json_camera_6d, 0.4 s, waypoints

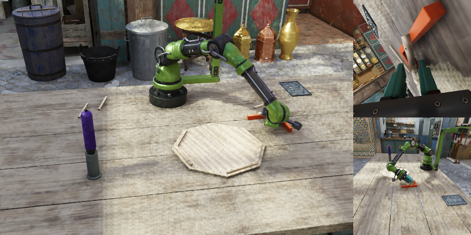R 376 -7 1491, 13 3 99, -30 96 1, 26. Camera 1527, 1 -87 -50
{"arm": {"position": [0.376, -0.007, 1.491], "rotation": [0.947, 0.294, -0.131, -0.296, 0.955, 0.011], "gripper": 0.026}}

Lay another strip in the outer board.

{"arm": {"position": [0.379, -0.009, 1.491], "rotation": [0.902, 0.329, -0.278, -0.418, 0.826, -0.379], "gripper": 0.026}}
